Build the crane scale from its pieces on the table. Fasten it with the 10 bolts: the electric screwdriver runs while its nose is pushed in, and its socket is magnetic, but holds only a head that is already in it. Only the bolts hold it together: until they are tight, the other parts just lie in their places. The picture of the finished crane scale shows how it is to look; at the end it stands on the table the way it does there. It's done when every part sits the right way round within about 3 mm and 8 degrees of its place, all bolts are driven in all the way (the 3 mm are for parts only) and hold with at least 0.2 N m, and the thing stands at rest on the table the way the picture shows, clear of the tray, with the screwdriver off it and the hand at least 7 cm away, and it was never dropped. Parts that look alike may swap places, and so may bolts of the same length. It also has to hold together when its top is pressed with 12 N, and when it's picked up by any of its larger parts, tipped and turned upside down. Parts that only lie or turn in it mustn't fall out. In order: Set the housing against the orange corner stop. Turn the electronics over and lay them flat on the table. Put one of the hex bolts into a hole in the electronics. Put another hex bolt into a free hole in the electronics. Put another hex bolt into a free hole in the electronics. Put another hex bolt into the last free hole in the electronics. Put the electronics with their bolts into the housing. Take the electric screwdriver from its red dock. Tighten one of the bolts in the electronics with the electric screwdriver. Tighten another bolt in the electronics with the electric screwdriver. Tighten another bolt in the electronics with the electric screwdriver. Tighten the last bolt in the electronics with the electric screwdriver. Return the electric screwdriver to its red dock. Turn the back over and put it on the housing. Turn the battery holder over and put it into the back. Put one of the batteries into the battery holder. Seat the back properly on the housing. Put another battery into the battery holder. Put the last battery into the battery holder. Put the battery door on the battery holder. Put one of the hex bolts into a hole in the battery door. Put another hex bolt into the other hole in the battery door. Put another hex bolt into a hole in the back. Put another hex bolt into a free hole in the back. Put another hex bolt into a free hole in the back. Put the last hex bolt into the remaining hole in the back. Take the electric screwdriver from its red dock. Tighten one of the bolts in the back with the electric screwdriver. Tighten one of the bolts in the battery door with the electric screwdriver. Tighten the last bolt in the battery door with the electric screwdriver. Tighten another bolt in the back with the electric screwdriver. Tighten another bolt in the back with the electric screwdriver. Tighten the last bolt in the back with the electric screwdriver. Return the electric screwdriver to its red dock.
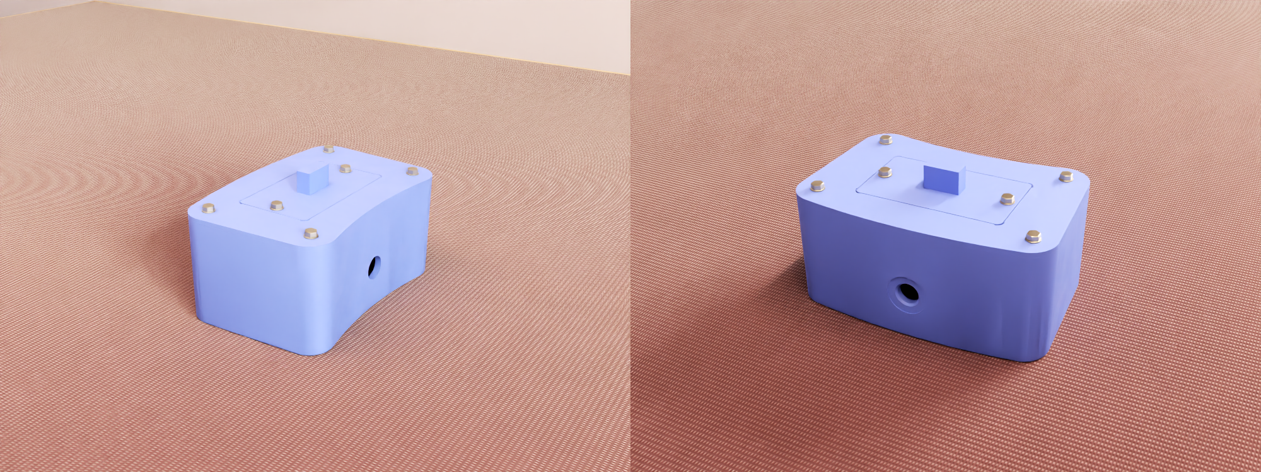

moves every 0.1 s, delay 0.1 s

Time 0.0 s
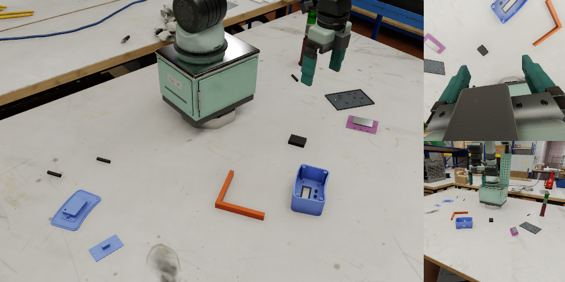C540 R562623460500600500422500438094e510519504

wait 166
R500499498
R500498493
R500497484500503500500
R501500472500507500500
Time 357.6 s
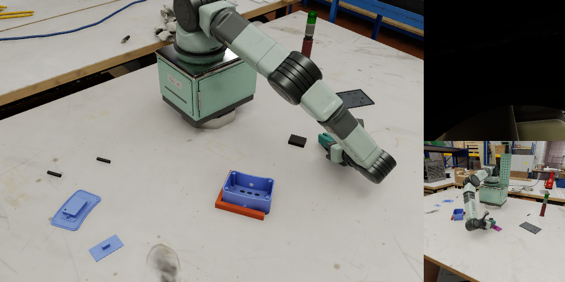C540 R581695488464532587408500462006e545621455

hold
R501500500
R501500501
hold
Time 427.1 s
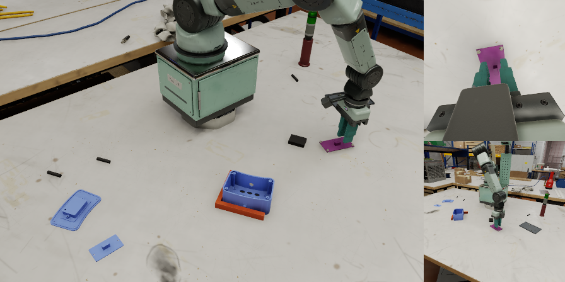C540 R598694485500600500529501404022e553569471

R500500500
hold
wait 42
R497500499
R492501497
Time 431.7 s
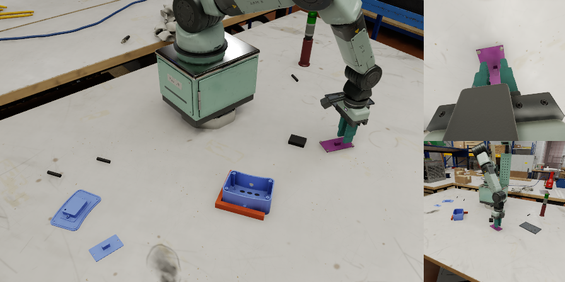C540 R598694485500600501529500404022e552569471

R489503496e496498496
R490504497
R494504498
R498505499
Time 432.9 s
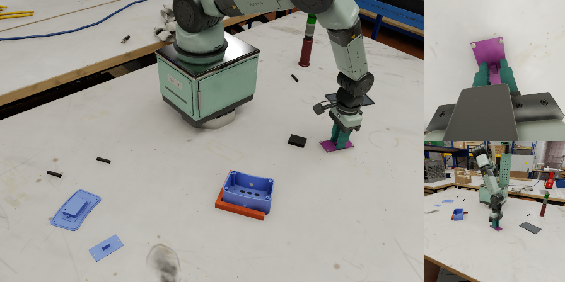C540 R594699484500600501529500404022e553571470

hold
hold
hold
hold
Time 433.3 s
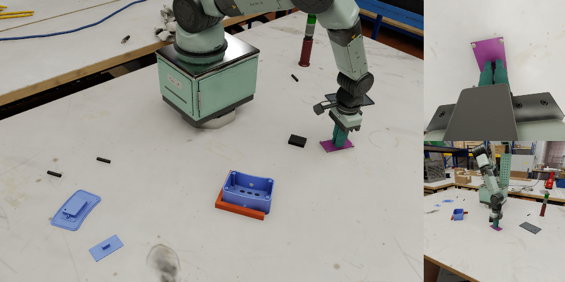C540 R594699484500600500529500404007e553571470

hold
hold
hold
hold
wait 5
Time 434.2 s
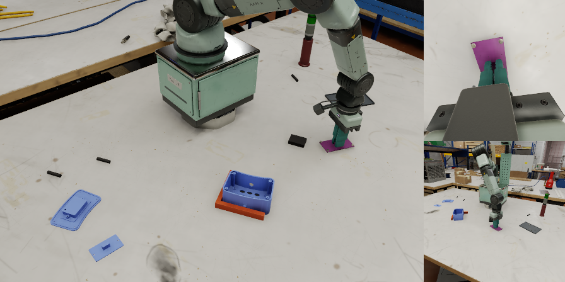C540 R594699484500600500529500404007e553571470

hold
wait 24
R500497500
R500491500
R497482499500501500500
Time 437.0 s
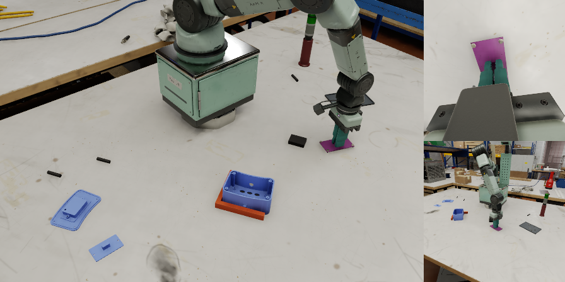C540 R594698484500600501529500404007e552570470

R493470496500502500500
R486463490500504500500
R475464482500507500500e467469491
R466471476500509501500
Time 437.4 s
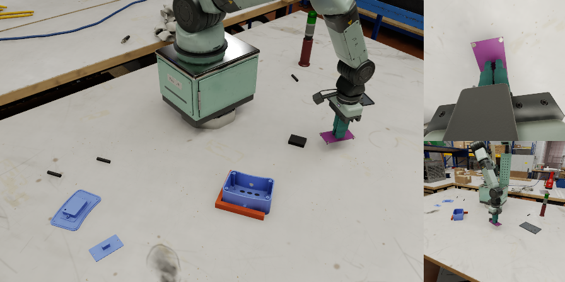C540 R591687482501600500526500403007e546561470

R461477473500510501500
R460483471500510500500
R461488468500510500500
R460491466500510500500
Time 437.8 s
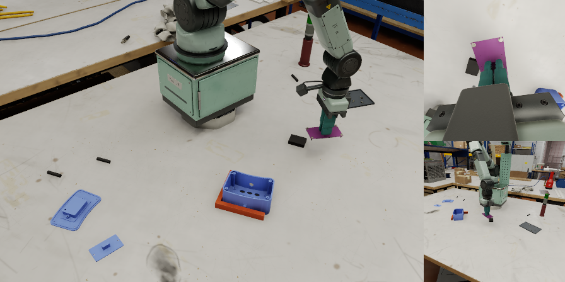C540 R575676471501600500512500401007e530549466

R458495466501510500500
R458497467500510500500e464495487
R456497467500510501500
R458497468500510501500
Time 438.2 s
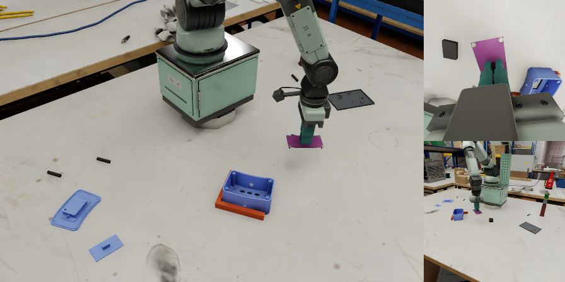C540 R558674457501600500497500400007e515545461

R457499467500510501500
R458502468500510500500
R457504470500510500500
R457506471500509500500
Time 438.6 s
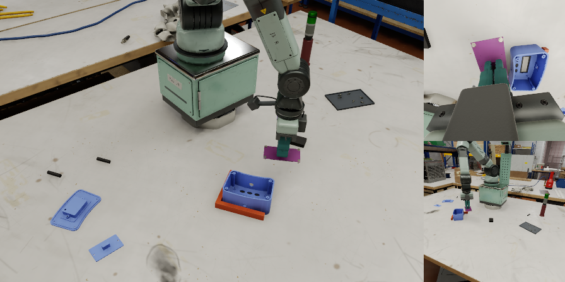C540 R540673443500600501483501402007e501544458

R462509471500507500500
R467512474500506500500
R477515482
R486515489
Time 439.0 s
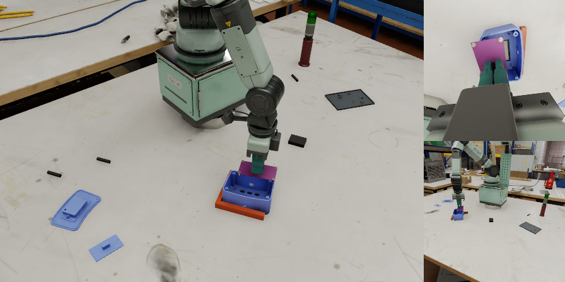C540 R523677432501600501472501404007e489548453

R494512496
R498508499
hold
hold
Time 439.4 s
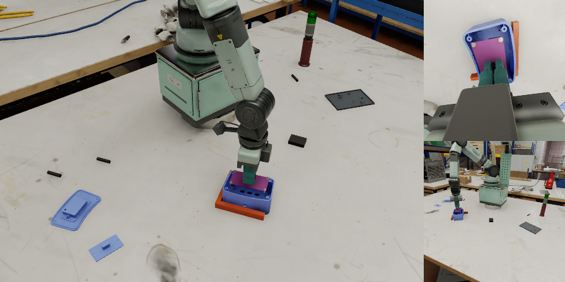C540 R520682429501600501471501404007e488551451

hold
R500500500
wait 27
R500501500
R500505499
R500510499e502508494
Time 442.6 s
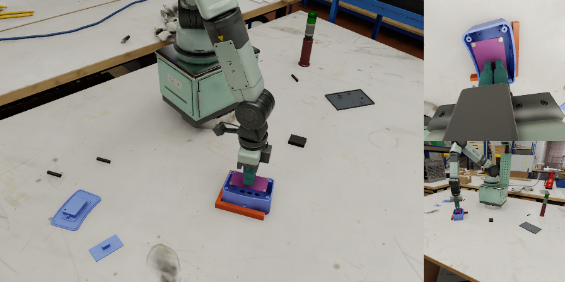C540 R520683429501600501471501404007e489552450

R500518500
R500524501
R501523500
R502519500
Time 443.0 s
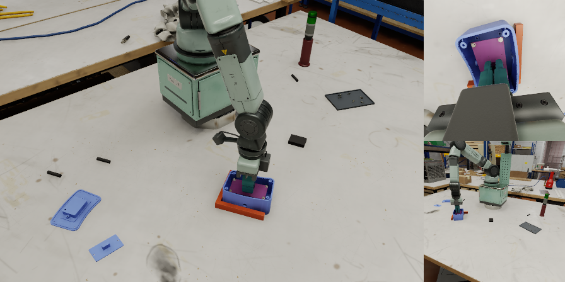C540 R520691429501600501471501404007e491557447

R502513500
R500509500
R500506500
R500504500
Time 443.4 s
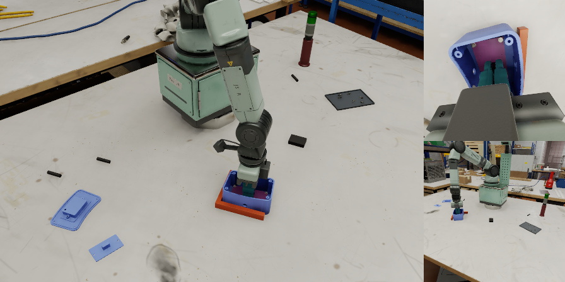C540 R520697429500600501471501404007e495561445

hold
hold
hold
hold
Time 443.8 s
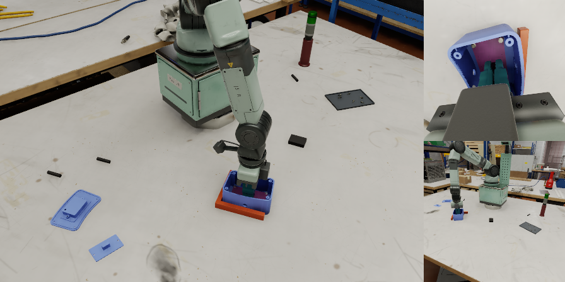C540 R520697429501600501471501404007e496562444

R500502500
hold
hold
R499502500
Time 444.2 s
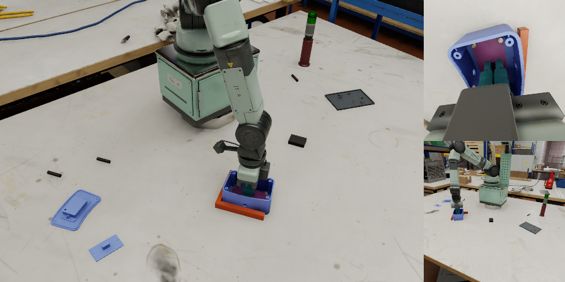C540 R520697429501600501471501404007e496562444

hold
hold
R499502499
hold
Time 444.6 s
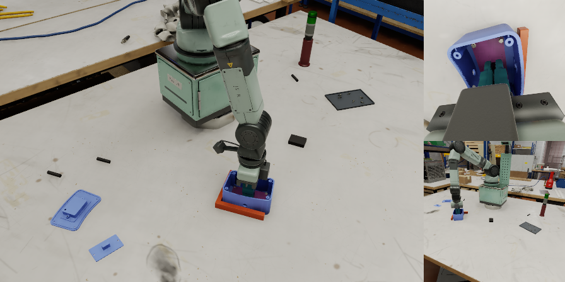C540 R520697428501600501471501404007e496562444

hold
R500501500
R500501500
hold
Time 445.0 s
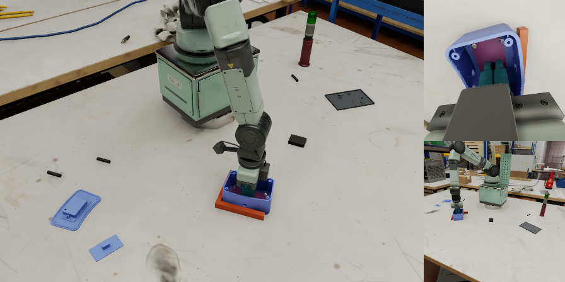C540 R520698428500600500471501404007e496562444

hold
hold
hold
hold
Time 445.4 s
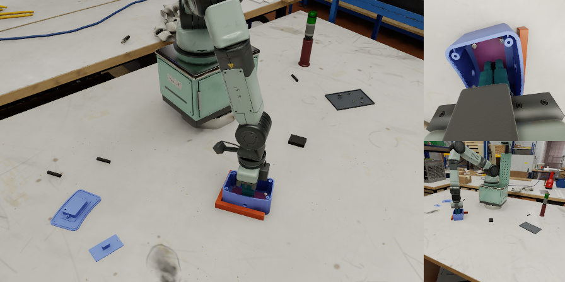C540 R520698428500600500471501404007e496562444

hold
hold
hold
hold
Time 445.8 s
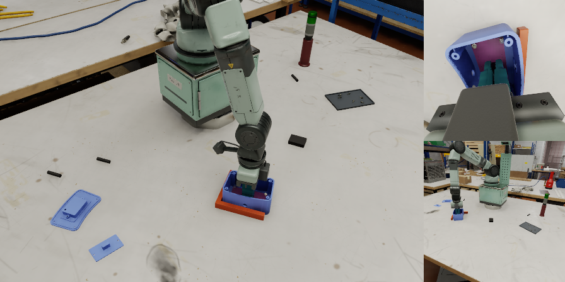C540 R520698428500600500471501404007e496562444

hold
hold
hold
hold
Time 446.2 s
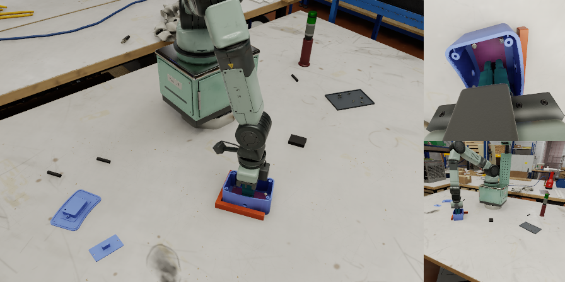C540 R520698428500600500471501404007e496562444

hold
hold
hold
hold
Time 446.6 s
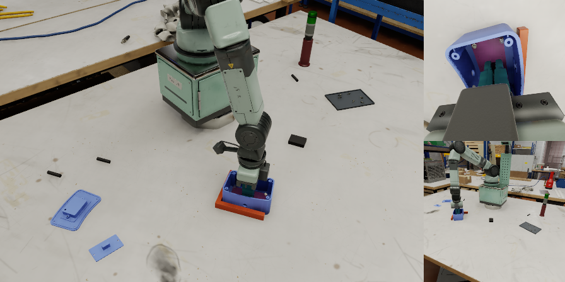C540 R520698428500600500471501404007e496562444

hold
hold
hold
hold
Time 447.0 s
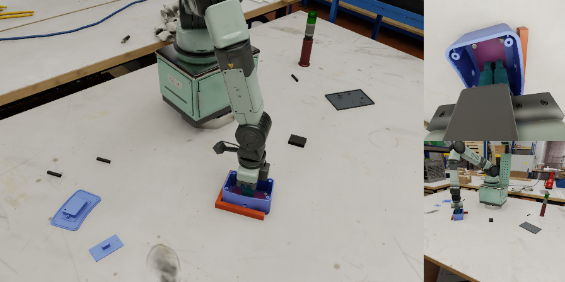C540 R520698428500600500471501404007e496562444

hold
hold
hold
hold
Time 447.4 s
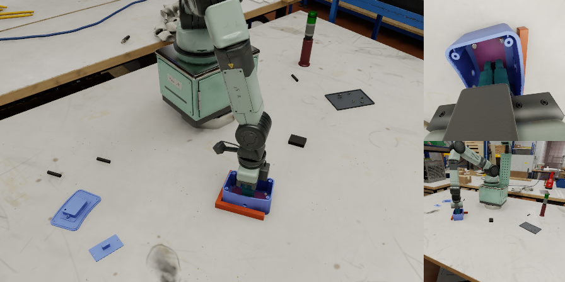C540 R520698428500600500471501404007e496562444

hold
hold
hold
hold
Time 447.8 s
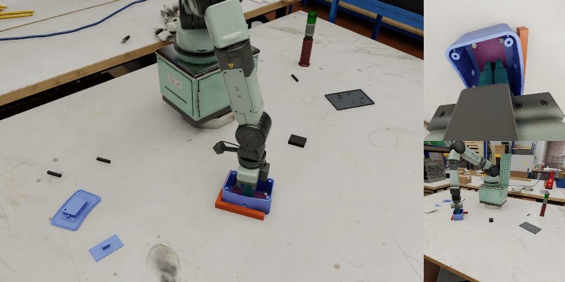C540 R520698428500600500471501404007e496562444

hold
hold
R500501499
R499501498500500500515
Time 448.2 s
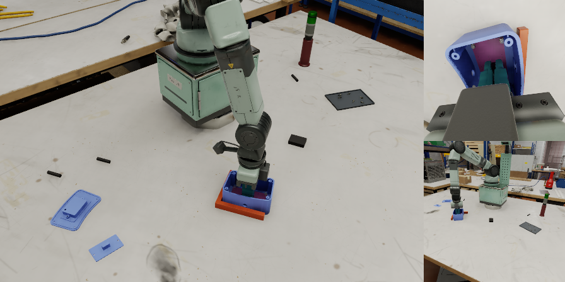C540 R520698428500600500471501404007e496562444

R498501498499500500512
hold
hold
R500500499
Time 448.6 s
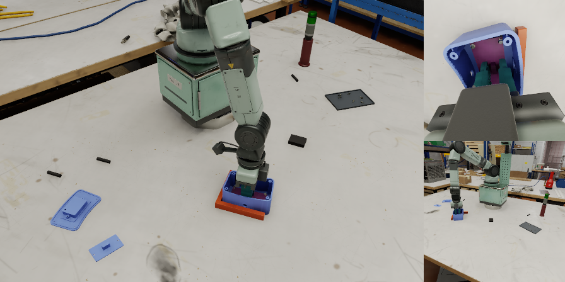C540 R519698428500600500471500404019e497562444

hold
hold
hold
hold
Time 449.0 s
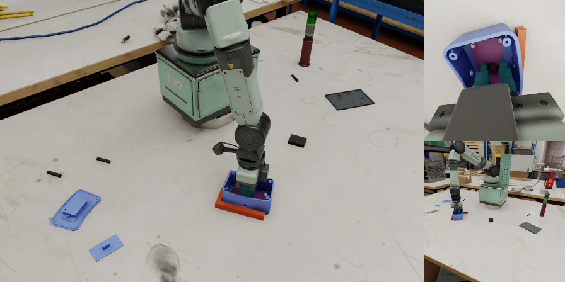C540 R519698428500600500471500404019e497562444

hold
hold
hold
hold
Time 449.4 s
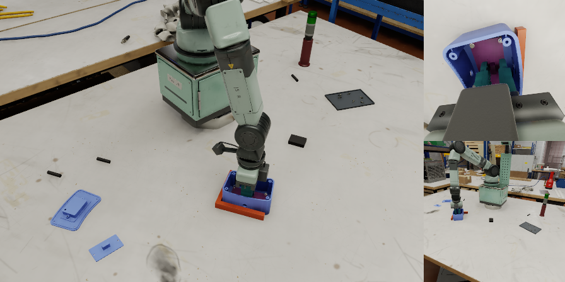C540 R519698428500600500471500404019e497562444

hold
hold
hold
hold
